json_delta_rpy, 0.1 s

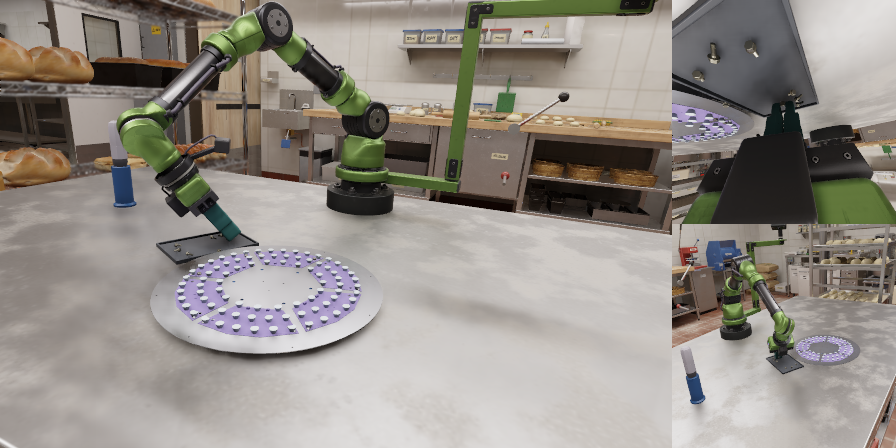R 371 -120 22, -46 39 -80, -64 -77 0, 6. Camera 933 319 263, -88 -36 -30, -39 92 5

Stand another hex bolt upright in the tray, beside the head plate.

{"arm": {"position": {"x": 0.9, "y": 0.2, "z": 2.0}, "rotation": {"roll": -0.4, "pitch": -0.6, "yaw": 0.0}}}
